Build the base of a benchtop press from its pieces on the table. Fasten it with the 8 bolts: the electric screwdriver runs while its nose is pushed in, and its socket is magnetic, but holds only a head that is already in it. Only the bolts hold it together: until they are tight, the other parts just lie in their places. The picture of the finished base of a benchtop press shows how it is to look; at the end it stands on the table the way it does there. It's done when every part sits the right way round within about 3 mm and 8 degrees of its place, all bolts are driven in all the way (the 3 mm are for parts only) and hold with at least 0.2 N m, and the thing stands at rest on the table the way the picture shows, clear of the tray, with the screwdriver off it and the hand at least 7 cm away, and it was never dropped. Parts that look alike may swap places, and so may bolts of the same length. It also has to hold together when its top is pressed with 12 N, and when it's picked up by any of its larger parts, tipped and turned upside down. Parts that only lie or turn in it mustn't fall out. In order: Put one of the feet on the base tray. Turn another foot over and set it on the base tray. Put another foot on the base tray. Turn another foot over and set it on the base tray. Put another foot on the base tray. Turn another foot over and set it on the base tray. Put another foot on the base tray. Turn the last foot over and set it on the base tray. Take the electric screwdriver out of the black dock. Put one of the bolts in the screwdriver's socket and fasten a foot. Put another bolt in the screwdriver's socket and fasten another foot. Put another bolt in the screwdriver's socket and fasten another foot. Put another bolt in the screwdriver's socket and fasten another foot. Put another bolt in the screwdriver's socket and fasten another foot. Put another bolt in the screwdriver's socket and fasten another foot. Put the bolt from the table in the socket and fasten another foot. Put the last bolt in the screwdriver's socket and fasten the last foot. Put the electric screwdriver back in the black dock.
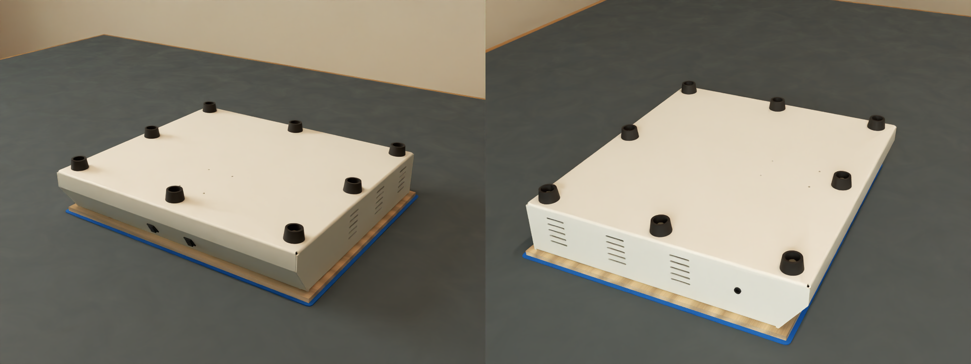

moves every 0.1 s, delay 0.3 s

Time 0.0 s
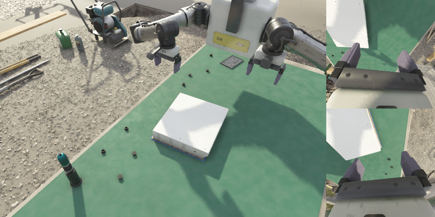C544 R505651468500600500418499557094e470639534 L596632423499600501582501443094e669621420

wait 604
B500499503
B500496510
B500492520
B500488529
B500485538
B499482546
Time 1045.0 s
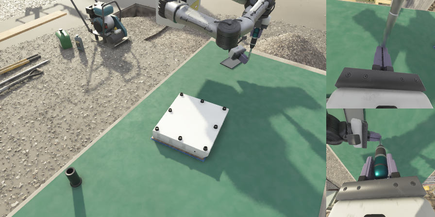C544 R629650545501600501585500448031e573618486 L629692545559529425421499438001e648635631

R500501500500519500500
R501500500500519500500
R501500500500519500500
R500500500500518499500
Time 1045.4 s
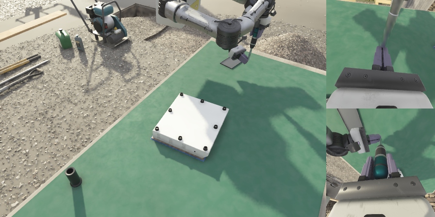C544 R629650545501600500567500425031e573618486 L629692545559529425421499438002e648635631

R500500500500518499500
R500500500500519500500
R501500500500519500500
R501500500500519499500e500498499
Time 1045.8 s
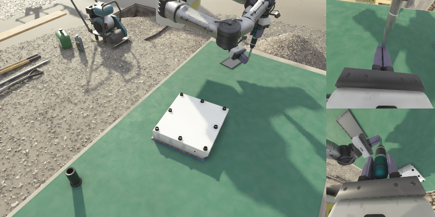C544 R630650545501600500543499410031e573618486 L629692545559529425421499438001e648634631

R500499500500518499500
R500499500500508499500
R501498500500496499500
R501500500500493500500
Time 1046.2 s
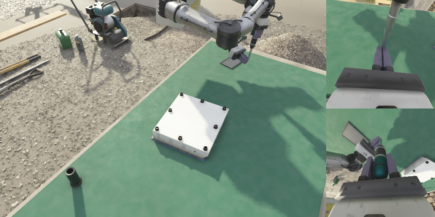C544 R630651545501600499515499401031e574618487 L629692545559529425421499438001e648635631

hold
hold
hold
hold
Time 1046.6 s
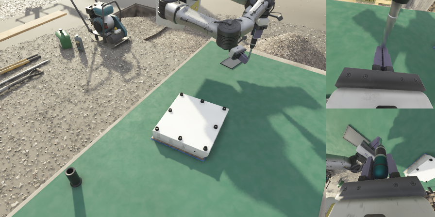C544 R630651545501600499512499401031e574618486 L629692545559529425421499438001e649635631

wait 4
R501499500500500499500
hold
hold
R500500500500503499500
R501500500500504499500
R501501500500500499500
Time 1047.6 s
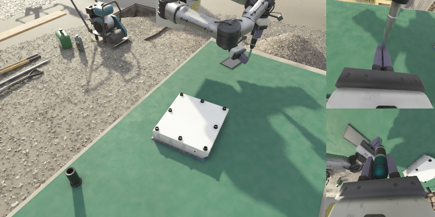C544 R630651545501600499513499401031e574618487 L629692545559529425421499438001e649635631

R501501500500495499500
R500501500500498499500
R500500500500503499500
R500500500500504499500
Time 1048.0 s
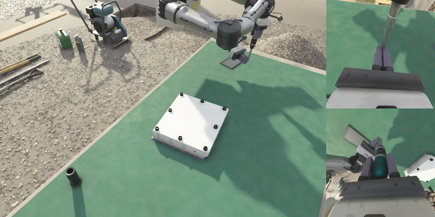C544 R630651545501600499512499401031e574618487 L629692545559529425422499438001e649635631

hold
hold
hold
hold
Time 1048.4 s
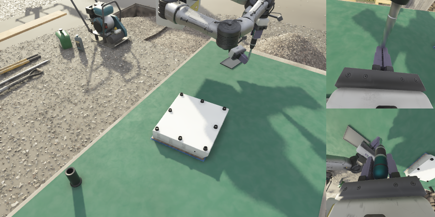C544 R630651545501600499509499400031e574619487 L629692545559529425421499438001e648635631

hold
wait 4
R501500500
hold
R501500500500503499500
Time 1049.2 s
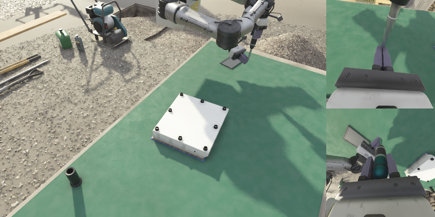C544 R630651545501600499509499400031e574619486 L629692545559529425421499438001e648635631

R500500500500504499500
R500501500500499499500
R500501500501495499500
R501501500501499499500
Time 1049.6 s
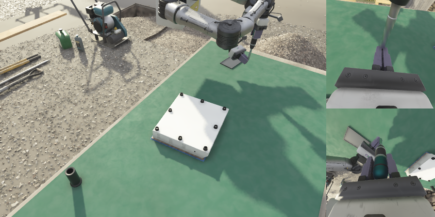C544 R630651545501600499507499400031e574619487 L629692545559529425421499438002e648635631

R501501500500504500500
hold
hold
hold
